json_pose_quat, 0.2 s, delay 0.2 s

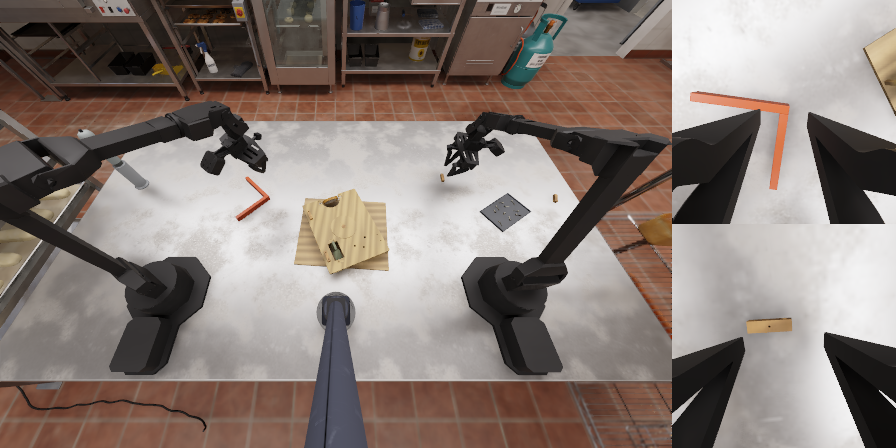R 494 -415 800, 1 14 -99, 100 -7 0, 51. L 398 238 902, 13 -11 -99, -64 -77 0, 30. Head 0 60. Camera -93 0 1412, 50 0 -87, 0 -100 0
{"right": {"position": [0.494, -0.415, 0.800], "rotation": [0.049, -0.730, -0.680, -0.051], "gripper": 0.051}, "left": {"position": [0.398, 0.238, 0.902], "rotation": [0.030, 0.937, -0.339, 0.080], "gripper": 0.030}, "head": [0.001, 1.046]}

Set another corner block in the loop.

{"right": {"position": [0.488, -0.407, 0.793], "rotation": [0.019, -0.734, -0.678, -0.019], "gripper": 0.046}}
